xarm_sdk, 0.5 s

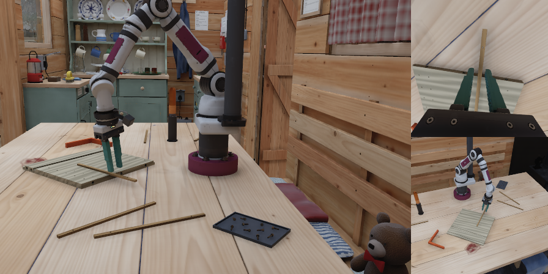R 316 109 809, -11 -11 -99, 65 74 -16, 24. Camera 188 1221 1149, -13 -97 -22, -99 12 2
arm.set_servo_cartesian([316.1, 108.9, 808.9, -171.0, -0.2, 138.5])
arm.set_gripper_position(251)

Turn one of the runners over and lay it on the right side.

arm.set_servo_cartesian([315.3, 106.6, 812.5, -180.0, 0.1, 138.4])
